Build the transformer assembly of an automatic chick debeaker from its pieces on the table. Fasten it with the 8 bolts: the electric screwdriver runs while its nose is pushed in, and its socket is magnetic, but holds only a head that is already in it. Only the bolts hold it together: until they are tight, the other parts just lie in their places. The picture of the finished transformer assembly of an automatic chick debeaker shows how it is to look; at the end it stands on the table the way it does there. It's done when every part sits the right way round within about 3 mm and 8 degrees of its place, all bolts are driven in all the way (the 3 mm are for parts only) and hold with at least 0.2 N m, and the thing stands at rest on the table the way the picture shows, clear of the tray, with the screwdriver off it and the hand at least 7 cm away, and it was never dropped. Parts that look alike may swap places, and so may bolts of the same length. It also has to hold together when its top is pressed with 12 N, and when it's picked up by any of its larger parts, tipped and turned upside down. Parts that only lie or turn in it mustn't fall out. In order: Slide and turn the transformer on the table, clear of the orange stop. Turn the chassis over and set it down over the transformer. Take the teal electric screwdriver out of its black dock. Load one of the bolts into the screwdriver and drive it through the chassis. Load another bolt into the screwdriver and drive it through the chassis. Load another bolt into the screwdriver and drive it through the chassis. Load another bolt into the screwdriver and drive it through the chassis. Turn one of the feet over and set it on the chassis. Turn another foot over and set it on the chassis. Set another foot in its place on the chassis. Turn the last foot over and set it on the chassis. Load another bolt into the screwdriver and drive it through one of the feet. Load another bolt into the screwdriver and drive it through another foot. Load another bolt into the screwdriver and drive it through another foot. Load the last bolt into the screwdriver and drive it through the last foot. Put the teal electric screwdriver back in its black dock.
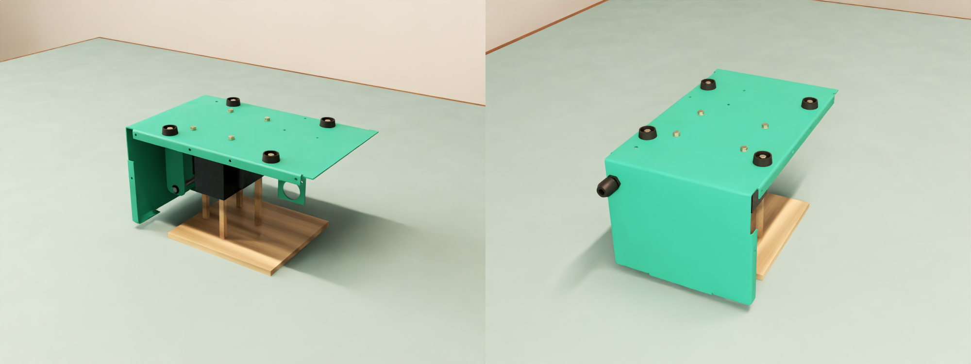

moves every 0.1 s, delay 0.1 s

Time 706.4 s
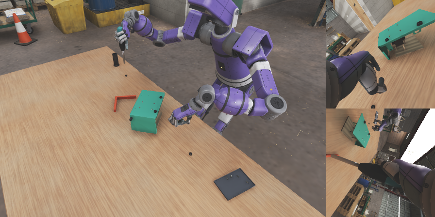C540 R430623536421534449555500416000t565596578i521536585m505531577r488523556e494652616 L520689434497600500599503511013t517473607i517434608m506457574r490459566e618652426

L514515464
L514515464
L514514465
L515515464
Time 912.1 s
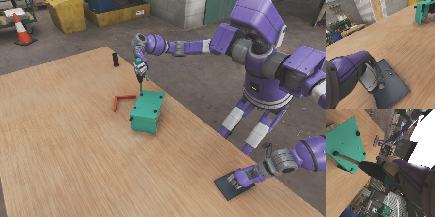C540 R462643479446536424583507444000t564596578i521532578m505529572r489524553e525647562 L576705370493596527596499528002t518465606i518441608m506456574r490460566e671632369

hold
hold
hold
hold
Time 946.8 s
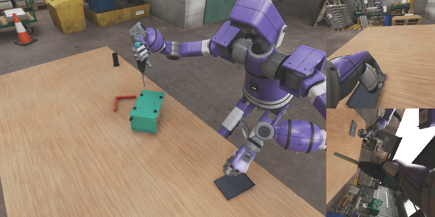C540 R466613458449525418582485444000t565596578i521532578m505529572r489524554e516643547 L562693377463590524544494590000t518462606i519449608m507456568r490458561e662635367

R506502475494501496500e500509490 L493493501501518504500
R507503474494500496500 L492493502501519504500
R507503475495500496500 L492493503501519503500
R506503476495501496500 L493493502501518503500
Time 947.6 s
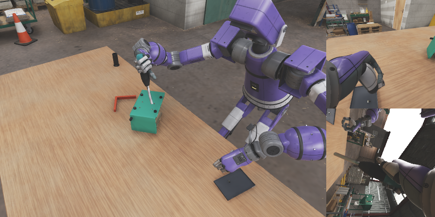C540 R471615436450516415578467447000t565596578i521532578m505529572r489524554e515652534 L556686379473585544583498555000t518461606i519449608m507456568r490458561e663631367

R506504476495501496500 L467485513512506509500
R506504477495501496500e501509486 L464486515514501509500
R506502480495500497500 L464485516515499509500
R504501483496500497500 L463484516515499509500
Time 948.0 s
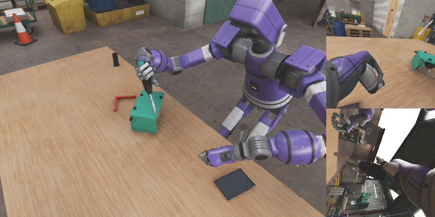C540 R473617424450511414576457450000t565596578i521532578m505529572r489524554e516657527 L539679387467570563589501546000t518461606i519449608m507456568r490458561e653633365

R503501485497500497500 L464483514515498509500e473512501
R504501488497500498500 L464484515516498509500
R503501493 L463484515515498509500
R501500498500500499500 L463486515515498508500t500498499
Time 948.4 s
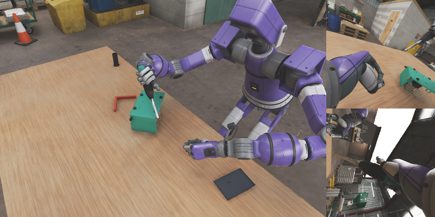C540 R475617418450508414574453453000t565596578i521532578m505529572r489524554e517660521 L525671393459551575588501548000t518461606i519449608m507456568r490458561e641640366

L464486515515498509500
L464487515515498509500
L465487516515498509500
L466487516514498508500
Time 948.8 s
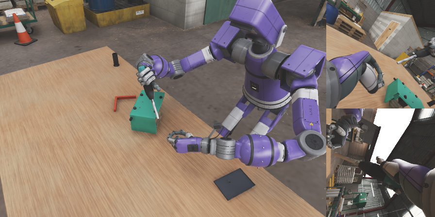C540 R475617418450508414574452453000t565596578i521532578m505529572r489524554e517660521 L507663401451524584587500550000t517461606i519449608m507456568r490458561e628651371

L471489514512498507500
L477491511509498506500
L487495507505499503500i500502500
hold
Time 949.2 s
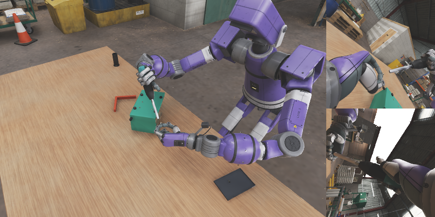C540 R475617418450508414574452453000t565596578i521532578m505529572r489524554e517660521 L495658407448506585586500552000t517461606i519449608m507456568r490458561e616660380

L500499500
Lt500497499
Li500502499
hold
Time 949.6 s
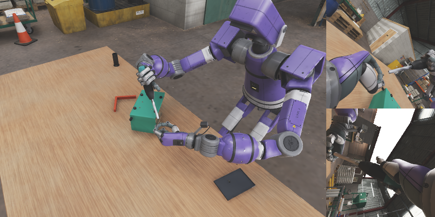C540 R475617418450508414574452453000t565596578i521532578m505529572r489524554e517660521 L495658407448506585586500552000t517461606i519449608m507456568r490458561e615661381

hold
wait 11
Li501502498
hold
hold
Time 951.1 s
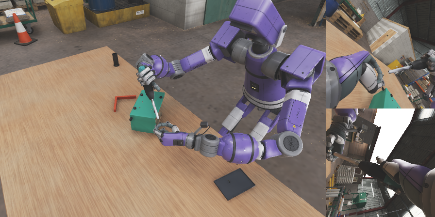C540 R475617418450508414574452453000t565596578i521532578m505529572r489524554e517660521 L495658407448506585585500552000t517461606i519449608m507456568r490458561e615661381

hold
hold
hold
Lt501498499
hold
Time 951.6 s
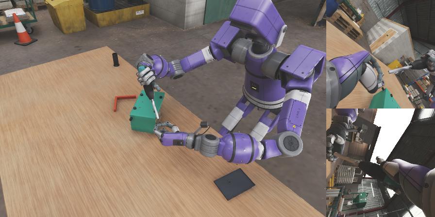C540 R475617418450508414574452453000t565596578i521532578m505529572r489524554e517660521 L495658407448506585585500552000t517461606i520449608m507456568r490458561e615661381

hold
hold
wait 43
Lt501496498i500504498m500500499r500500499
Li500505497m500500497r500499497
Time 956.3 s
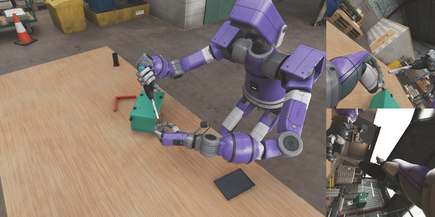C540 R475617418450508414574452453000t565596578i521532578m505529572r489524554e517660521 L495658407448506585585500552000t518461606i520449608m507456568r490458561e615661381

hold
Lt501495497m500500497r500499497
Lm500499498r500499498
Lm500499498
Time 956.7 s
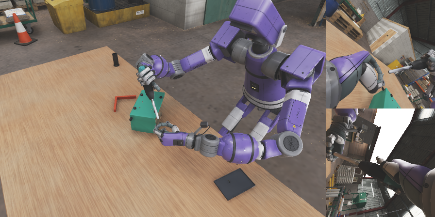C540 R475617418450508414574452453000t565596578i521532578m505529572r489524554e517660521 L495658407448506585586500552000t518461606i519449608m507456565r490457558e615661381

Lr500500499
Lr500500499
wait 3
R502502498
R505506496
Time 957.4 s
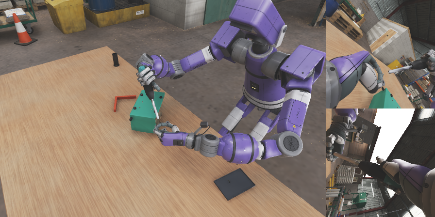C540 R475617418450508414574452453000t565596578i521532578m505529572r489524554e517660521 L495658407448506585586500552000t518461606i519449608m507455563r490457556e615661381

R505507496
R502505497
R501503499
R501502500
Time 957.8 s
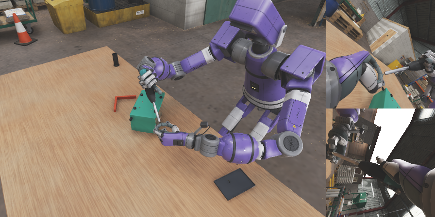C540 R476620416450508414574452453000t565596578i521532578m505529572r489524554e518662520 L495658407448506585585500552000t518461606i519449608m507455563r490457556e615661381

R501501500
R501500499
R501499498
hold
